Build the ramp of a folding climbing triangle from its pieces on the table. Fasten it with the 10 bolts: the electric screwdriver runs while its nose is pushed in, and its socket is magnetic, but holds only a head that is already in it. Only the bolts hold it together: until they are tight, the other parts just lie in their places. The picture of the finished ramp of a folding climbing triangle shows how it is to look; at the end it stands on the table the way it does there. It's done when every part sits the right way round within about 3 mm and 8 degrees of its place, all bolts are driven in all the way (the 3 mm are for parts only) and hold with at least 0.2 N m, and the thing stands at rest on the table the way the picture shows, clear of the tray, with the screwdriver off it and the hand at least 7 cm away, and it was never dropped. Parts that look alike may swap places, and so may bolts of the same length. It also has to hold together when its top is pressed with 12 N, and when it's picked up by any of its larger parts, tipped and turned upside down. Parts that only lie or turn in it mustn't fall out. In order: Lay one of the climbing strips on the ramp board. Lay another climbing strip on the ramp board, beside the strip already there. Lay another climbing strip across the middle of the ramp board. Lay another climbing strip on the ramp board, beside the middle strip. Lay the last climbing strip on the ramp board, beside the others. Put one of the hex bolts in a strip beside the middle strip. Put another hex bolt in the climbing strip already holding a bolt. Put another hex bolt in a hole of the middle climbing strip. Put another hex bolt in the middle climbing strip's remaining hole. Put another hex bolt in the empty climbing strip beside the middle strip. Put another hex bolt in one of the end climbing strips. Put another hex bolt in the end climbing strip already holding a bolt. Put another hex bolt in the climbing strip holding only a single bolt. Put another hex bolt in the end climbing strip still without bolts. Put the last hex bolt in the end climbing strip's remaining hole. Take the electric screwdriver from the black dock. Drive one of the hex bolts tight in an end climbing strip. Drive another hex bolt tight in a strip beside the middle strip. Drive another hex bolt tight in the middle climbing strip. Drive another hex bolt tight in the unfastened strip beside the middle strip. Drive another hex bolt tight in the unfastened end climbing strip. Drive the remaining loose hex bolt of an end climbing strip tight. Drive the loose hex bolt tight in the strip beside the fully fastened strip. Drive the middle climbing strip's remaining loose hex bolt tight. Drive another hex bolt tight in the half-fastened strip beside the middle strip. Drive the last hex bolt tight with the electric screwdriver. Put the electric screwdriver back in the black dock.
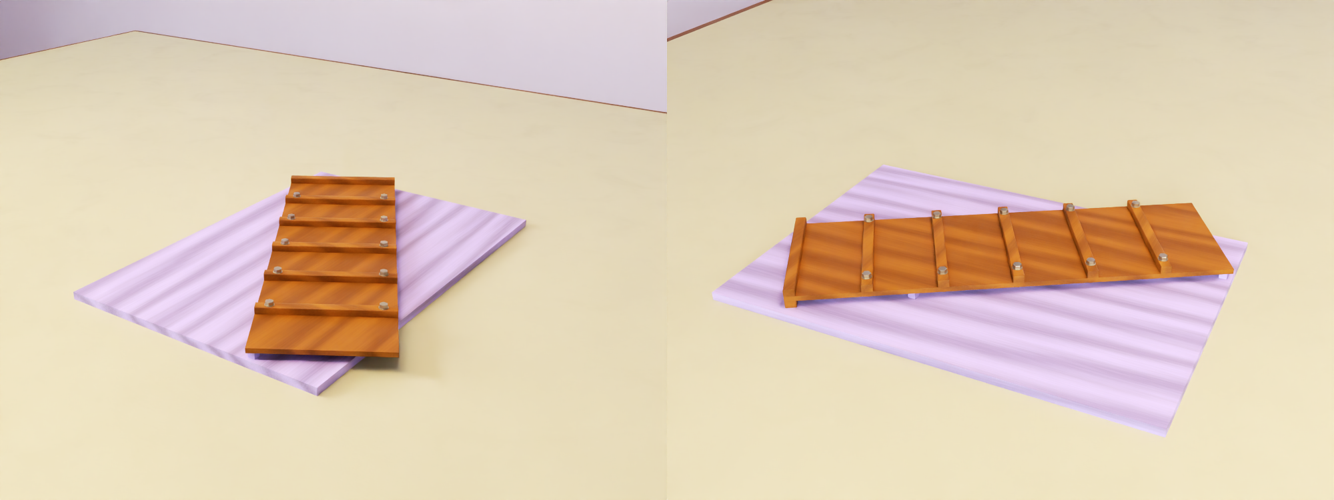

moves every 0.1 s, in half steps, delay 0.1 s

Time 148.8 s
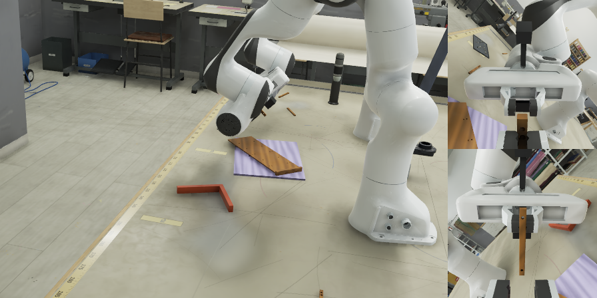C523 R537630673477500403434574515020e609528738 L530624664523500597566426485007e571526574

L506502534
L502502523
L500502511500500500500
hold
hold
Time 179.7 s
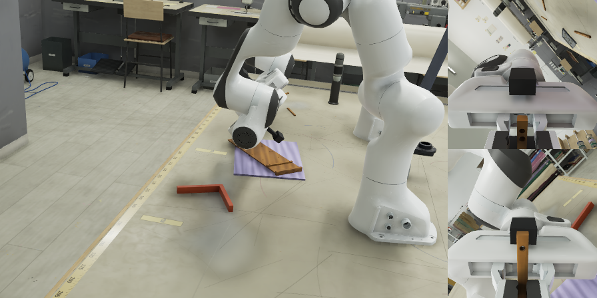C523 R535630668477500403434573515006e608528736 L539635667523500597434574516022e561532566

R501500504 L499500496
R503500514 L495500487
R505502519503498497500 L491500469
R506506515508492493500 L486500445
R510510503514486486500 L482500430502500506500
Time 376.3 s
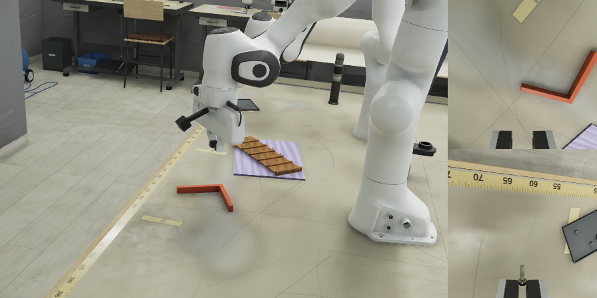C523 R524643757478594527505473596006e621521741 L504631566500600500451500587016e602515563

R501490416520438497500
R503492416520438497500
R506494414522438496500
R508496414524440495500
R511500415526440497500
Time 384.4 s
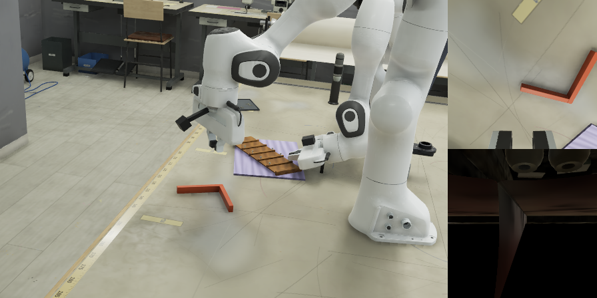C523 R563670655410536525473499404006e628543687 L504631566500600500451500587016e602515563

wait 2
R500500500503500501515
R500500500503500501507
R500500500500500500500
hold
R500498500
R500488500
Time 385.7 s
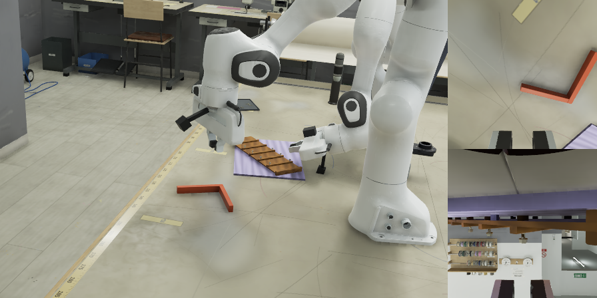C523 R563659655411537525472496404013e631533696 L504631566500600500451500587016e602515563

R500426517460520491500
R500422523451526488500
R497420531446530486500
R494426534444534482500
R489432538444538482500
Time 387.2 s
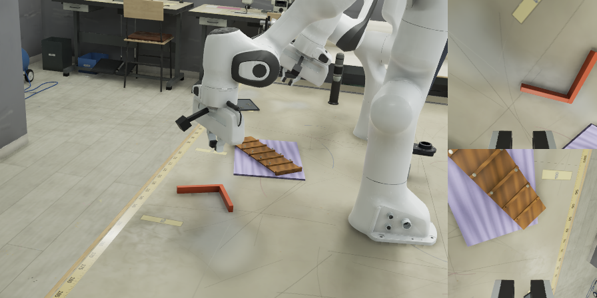C523 R558617686467594508410466528013e651514752 L504631566500600500451500587016e602515563

R482490556476558470500
R481492556479558472500
R481496558482560470500
R482498560486560469500
R480502561490560467500
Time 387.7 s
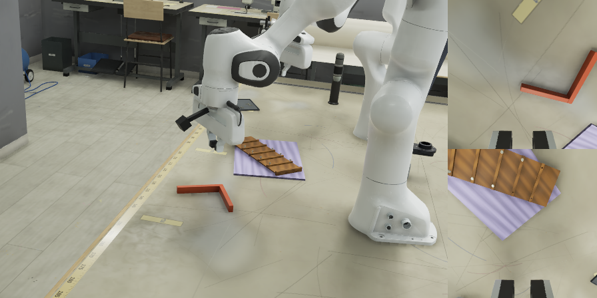C523 R553615701496600498435499576013e650515754 L504631566500600500451500587016e602515563

R479506563494560468500
R478510566498560467500
R478514566502560465500
R478518566504560466500
R478522566509558467500
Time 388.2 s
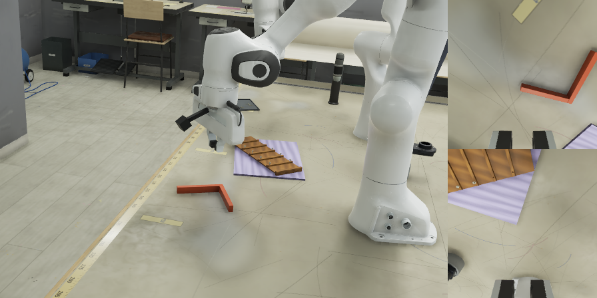C523 R548617718523597489488514598013e640515747 L504631566500600500451500587016e602515563

R475524569513558467500
R475524571518558468500
R478524572520558469500e431524451
R481528569522556468500
R482532566525554469500
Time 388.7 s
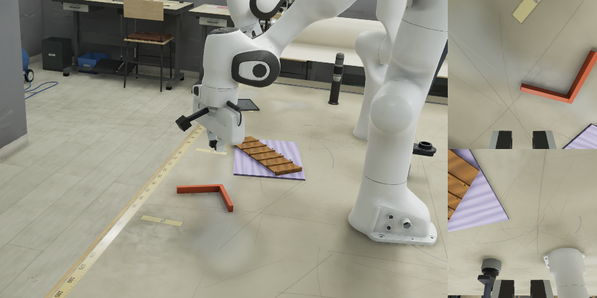C523 R541623736543589484543496590013e623520734 L504631566500600500451500587016e602515563

R481538569530554472500
R479540570533554475500
R482542571536554476500
R482542573538554477500
R484544572540552481500
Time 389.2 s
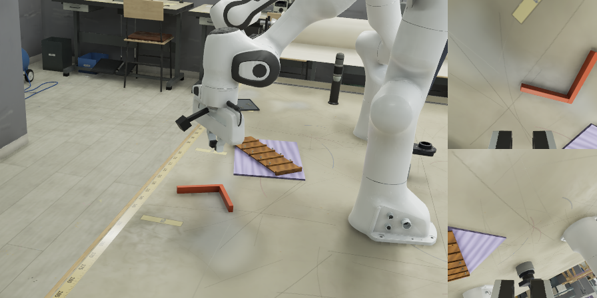C523 R536633754555582483576459551013e604533727 L504631566500600500451500587016e602515563

R486546571543550484500
R488546571544550488500
R488548566548550491500
R490546566550550496500e463552482
R492546565551548498500
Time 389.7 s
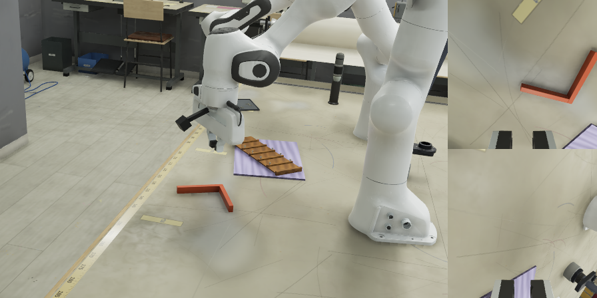C523 R533645773559580490580440490013e591547723 L504631566500600500451500587016e602515563

R495546566550548503500
R495548568552548508500
R499546565554548512500
R500544558553546516500
R503542554550544520500
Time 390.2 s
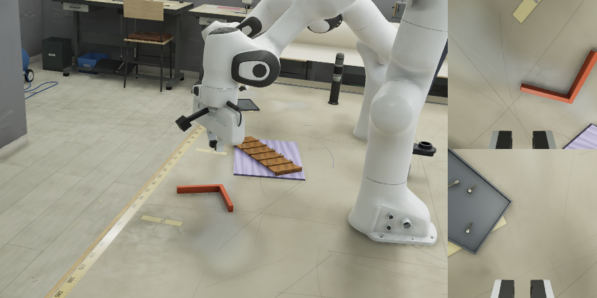C523 R531657791553585503563464432013e585559718 L504631566500600500451500587016e602515563

R503540548544540522500
R501540538536530521500e494538472
R500542523525520516500
R500542513514510510500
R500540504
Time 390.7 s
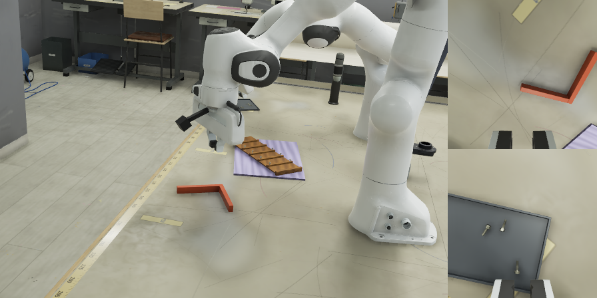C523 R532668801542589518541499409013e583569713 L504631566500600500451500587016e602515563

R500532500
R499520498
R500508500
R500502500500500500500
hold
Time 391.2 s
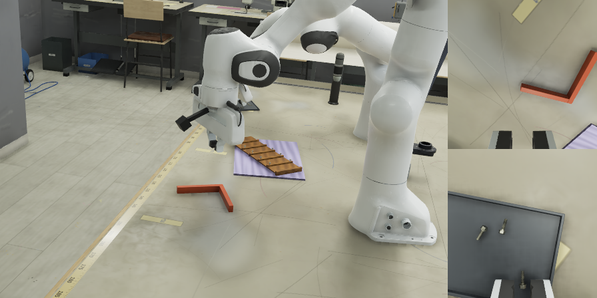C523 R532674801541589519542500409013e582571714 L504631566500600500451500587016e602515563

hold
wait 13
R497504499
R497508499
R500510500
R500512500
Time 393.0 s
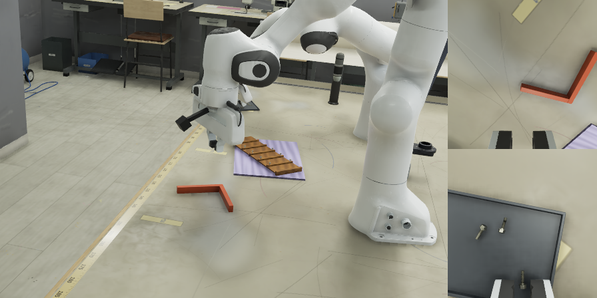C523 R531675801541589519541500409013e582572714 L504631566500600500451500587016e602515563

R500510500
R500508500
R501506502
hold
R502502499
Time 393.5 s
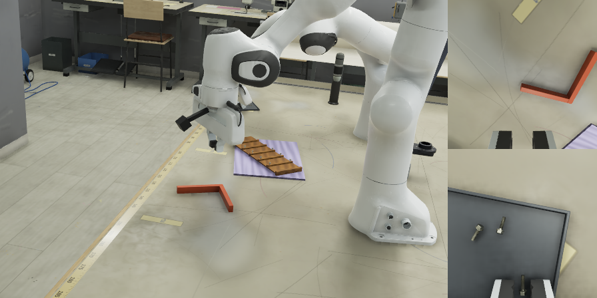C523 R531677801541589519541500409013e581573714 L504631566500600500451500587016e602515563

R502502499500500500487
hold
hold
hold
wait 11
R500494500
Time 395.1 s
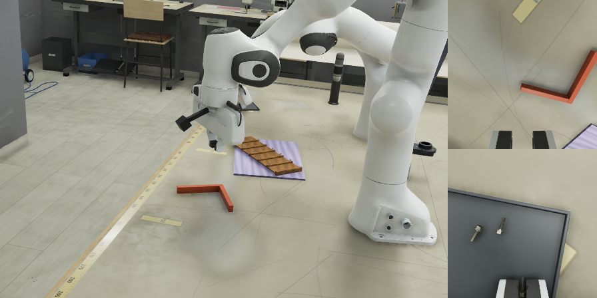C523 R531677801541589519541500409006e581573714 L504631566500600500451500587016e602515563

R499484498
R499462496
R500444494497498499500
R502446478489492500500e518462491
R505464457482486496500
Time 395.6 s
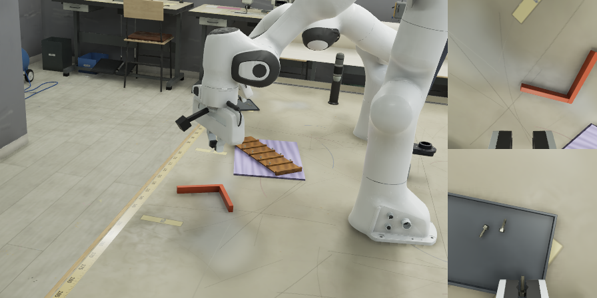C523 R532668799541590517544497410006e584566713 L504631566500600500451500587016e602515563

R509484428473478495500
R510492407464472494500
R512496395456468497500
R513498393454466498500
R513498391453464500500e528454507
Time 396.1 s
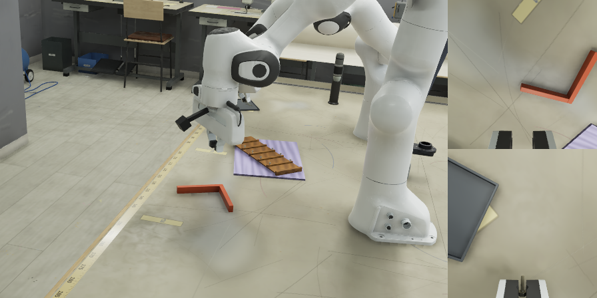C523 R535665775541591498565469431006e592553712 L504631566500600500451500587016e602515563

R512498389454464502500
R514498390455466504500
R516498389453468507500
R516496389452468509500
R518496393453468511500e521472511
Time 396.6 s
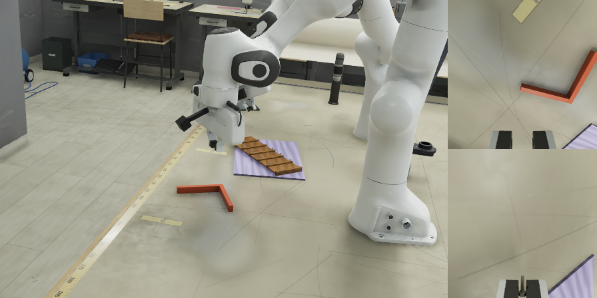C523 R539665745542587473583452473006e598542716 L504631566500600500451500587016e602515563

R516496394454468515500
R513498391454468515500
R511496391455470517500
R513498391454470519500
R513496391455472521500e508494499
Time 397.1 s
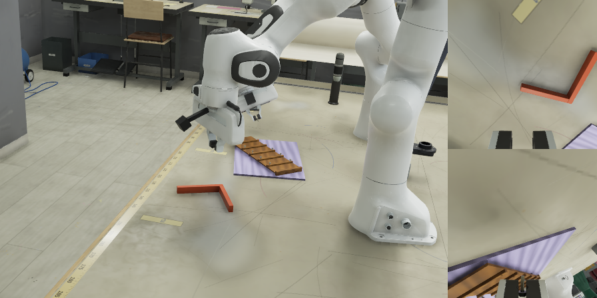C523 R543664716541577451591464519006e602538718 L504631566500600500451500587016e602515563

R513496393455474523500
R513498397457476522500
R511504408459480522500
R509514426468484518500
R506522449479490512500
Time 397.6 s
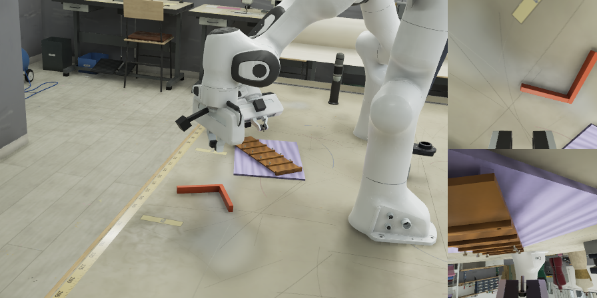C523 R546664691539564434588494547006e602538716 L504631566500600500451500587016e602515563

R504530471488496507500e486522484
R500536489
R499530498
R498520501
hold
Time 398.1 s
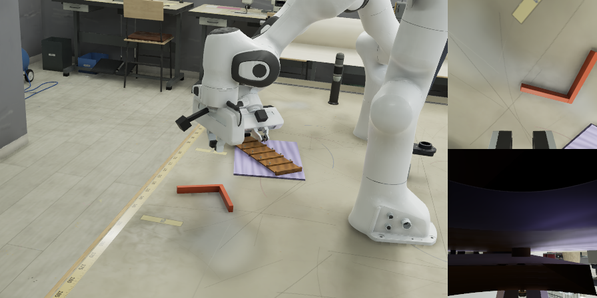C523 R546671687539562431587499549006e598543714 L504631566500600500451500587016e602515563

R501504502
hold
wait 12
R498500501
hold
R496502501
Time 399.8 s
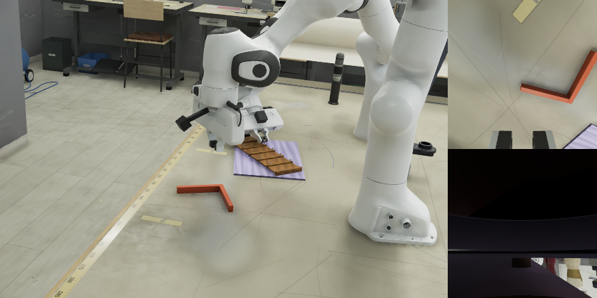C523 R546671687539562432587499549006e598544714 L504631566500600500451500587016e602515563

R498504501
hold
R499502498
R499502498
hold
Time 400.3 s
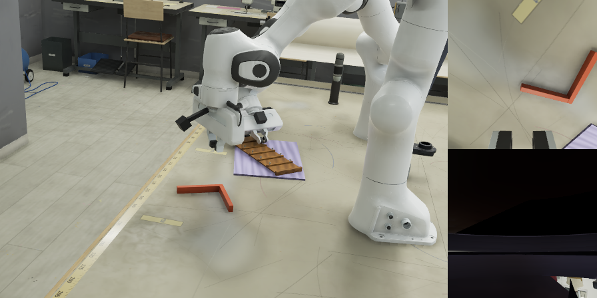C523 R546672687539562432587499549006e598544713 L504631566500600500451500587016e602515563

R500502500
R502502499
hold
R501502502
hold
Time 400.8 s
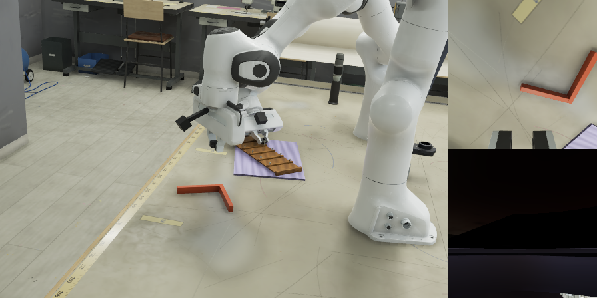C523 R546673687539562432587499549006e597545713 L504631566500600500451500587016e602515563

R500502500
R500504500
hold
R500500500
hold
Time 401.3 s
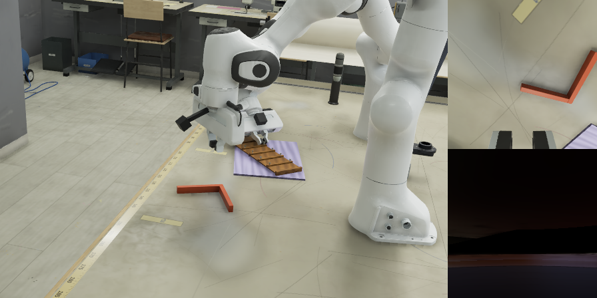C523 R546673687539562432587499549006e597545713 L504631566500600500451500587016e602515563

hold
hold
hold
hold
hold
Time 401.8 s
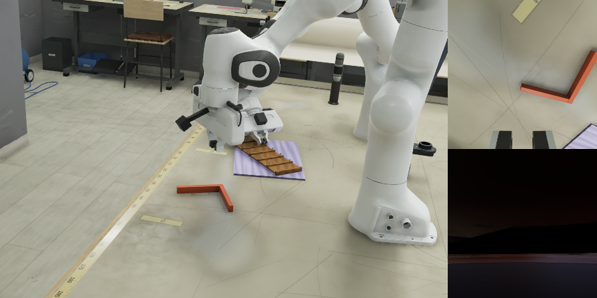C523 R546673687539562432587499549006e597545713 L504631566500600500451500587016e602515563

hold
hold
hold
hold
hold
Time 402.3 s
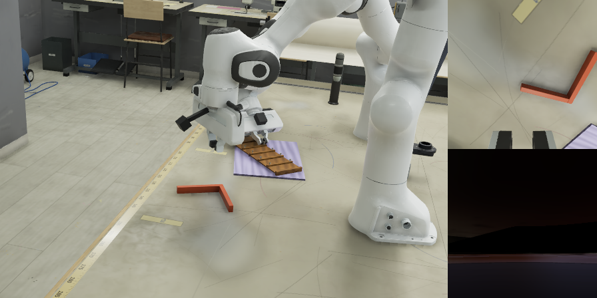C523 R546673687539562432587499549006e597545713 L504631566500600500451500587016e602515563

hold
hold
hold
hold
hold
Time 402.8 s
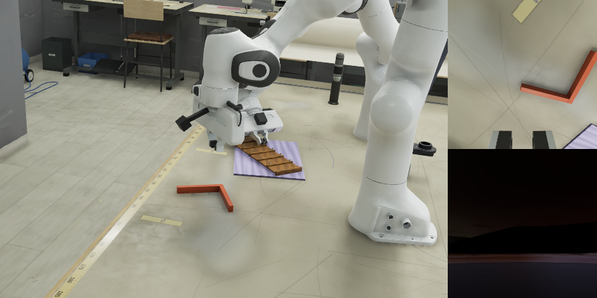C523 R546673687539562432587499549006e597545713 L504631566500600500451500587016e602515563

hold
hold
hold
hold
hold
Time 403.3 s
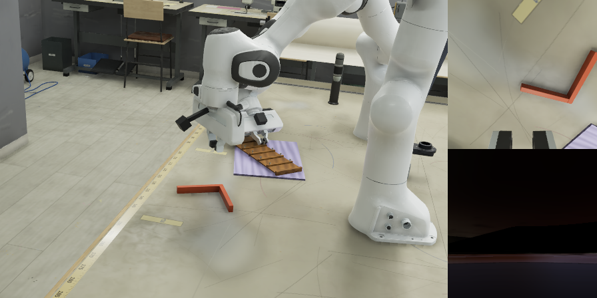C523 R546673687539562432587499549006e597545713 L504631566500600500451500587016e602515563

hold
hold
hold
hold
hold
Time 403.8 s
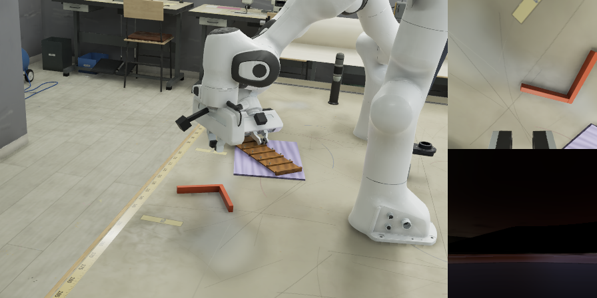C523 R546673687539562432587499549006e597545713 L504631566500600500451500587016e602515563

hold
hold
hold
hold
hold
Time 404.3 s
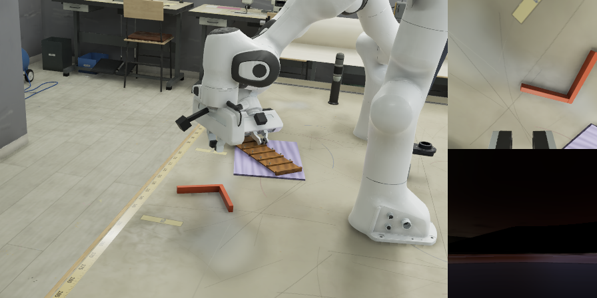C523 R546673687539562432587499549006e597545713 L504631566500600500451500587016e602515563

hold
hold
hold
hold
hold
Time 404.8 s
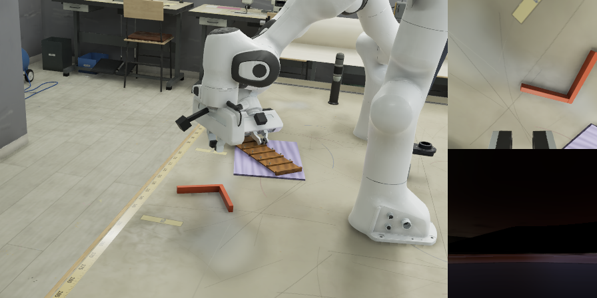C523 R546673687539562432587499549006e597545713 L504631566500600500451500587016e602515563

hold
hold
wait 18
R500500500500500500514
R500500500500500500507
hold
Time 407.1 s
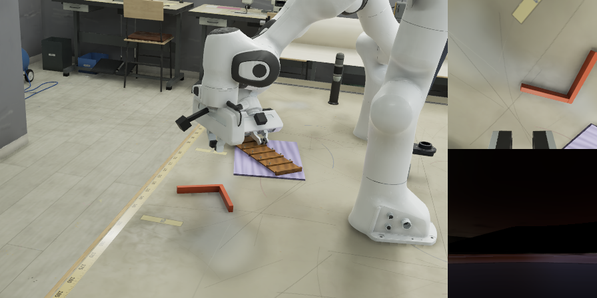C523 R546673687539562432587499549013e597545713 L504631566500600500451500587016e602515563

hold
R500496500
R500486500
R498470501
R497452503501500502500
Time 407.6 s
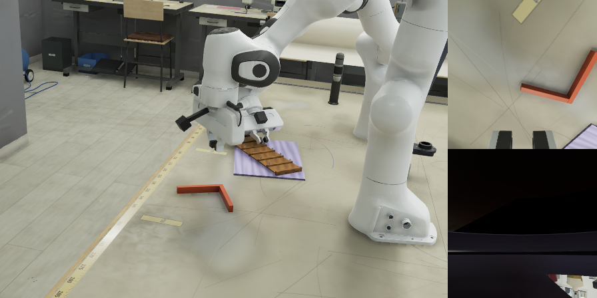C523 R546670687538562431587499549013e599543714 L504631566500600500451500587016e602515563

R497450516502498506500
R497464537504494509500
R496484563507490514500e516480513
R495496583510488522500
R493500596512486526500
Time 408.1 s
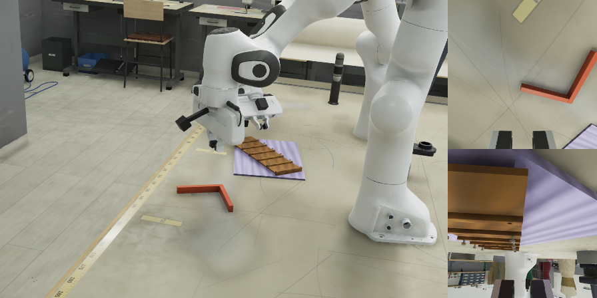C523 R545662700535569437584507554013e604536719 L504631566500600500451500587016e602515563

R492502605512486526500
R491502608514484525500
R490504610514482527500e506490515
R490504610516482526500
R491504608515482524500
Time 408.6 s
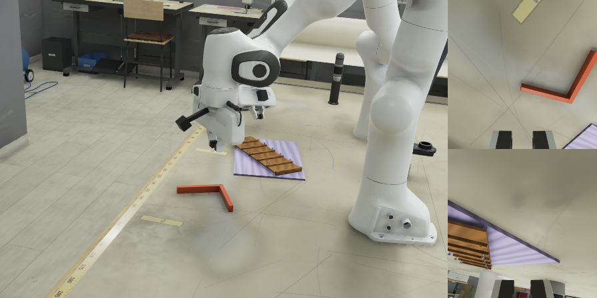C523 R543663728525583450572519567013e606532724 L504631566500600500451500587016e602515563

R490502610517482523500
R490504610517482523500
R489504613517482523500
R487506614518480521500e488506513
R487506614518480521500
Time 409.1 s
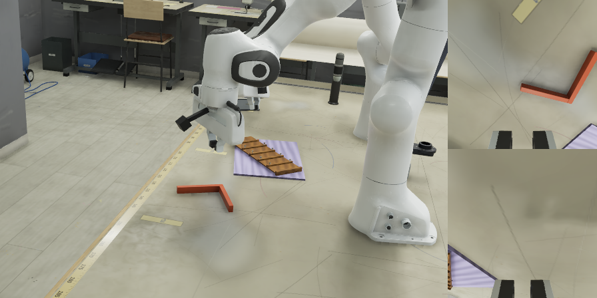C523 R540664758513593466554522581013e604532730 L504631566500600500451500587016e602515563

R486506612518480521500
R489506613520480520500e482514515
R490508610522480519500
R490508610522480519500
R491508608522480518500
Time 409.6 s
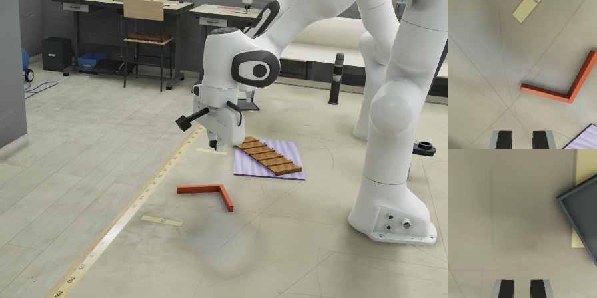C523 R537666787501599485533514593013e599535736 L504631566500600500451500587016e602515563

R491506606521480516500e476520526
R492504603521482516500
R491506591518484515500
R494516569514488510500
R495526543508492505500
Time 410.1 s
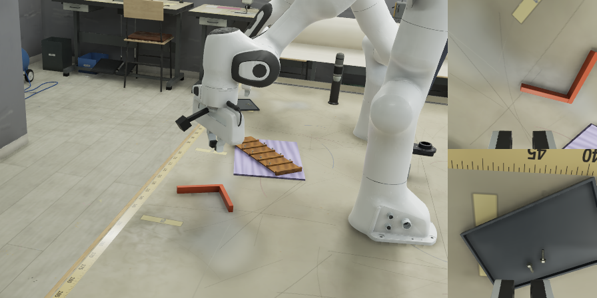C523 R535668812490599500516502599013e593541744 L504631566500600500451500587016e602515563

R499534520
R498534505503500503500e480524503
R499528498
R500516500
hold
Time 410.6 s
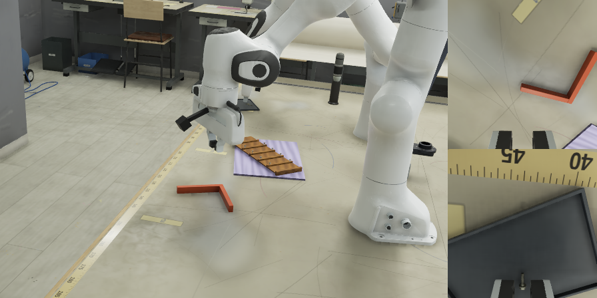C523 R535675815488599502515500599013e589546746 L504631566500600500451500587016e602515563

hold
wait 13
R500502500
R500504500
R500508500
R499510498
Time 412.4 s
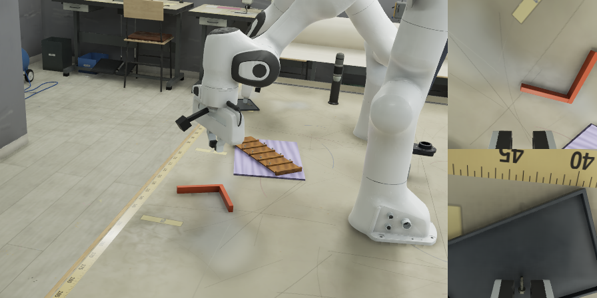C523 R535676815488599502515500599013e589546746 L504631566500600500451500587016e602515563

R501510497
R500506500
R500504500
R500504500
R502504499
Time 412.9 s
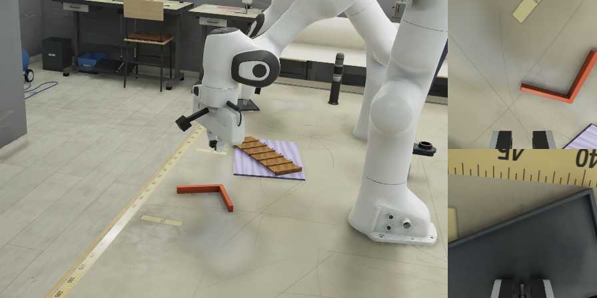C523 R535678814488599502515500599013e588547746 L504631566500600500451500587016e602515563

R504502500
R506500498
R508500499
R510500498
R515500499
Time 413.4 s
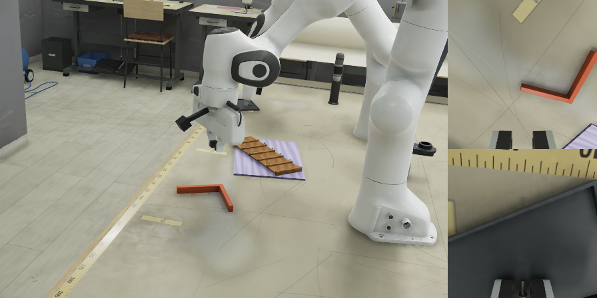C523 R537678814488599502515500599013e588547747 L504631566500600500451500587016e602515563

R514500497
R515502499
R510500498
R506500500
hold
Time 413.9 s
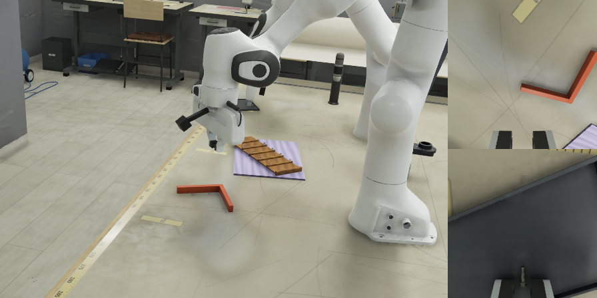C523 R540678813488599502515500599013e589546747 L504631566500600500451500587016e602515563

hold
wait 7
R501498502
R501496502
hold
R500500500
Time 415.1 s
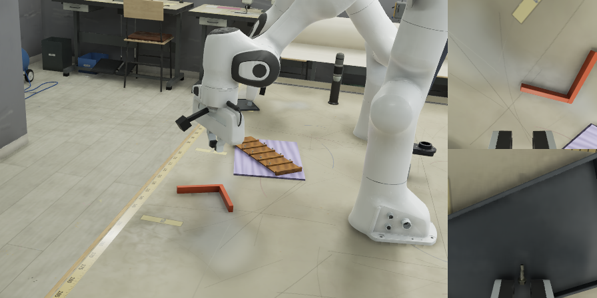C523 R540678814488599502515500599013e590545747 L504631566500600500451500587016e602515563

R500502500
R500504500
hold
R500502500
R500502500500500500487
